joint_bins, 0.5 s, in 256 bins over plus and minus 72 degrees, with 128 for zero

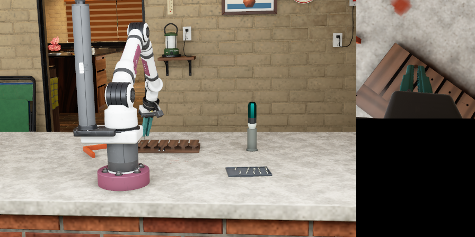R joints 6 44 100 39 26 -85, 502 15 58, 35 23 -91, 54 -84 -1, 6. Camera -1460 -347 487, 98 11 -18, 11 -99 -2

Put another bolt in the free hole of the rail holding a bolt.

128 129 129 131 127 126 0
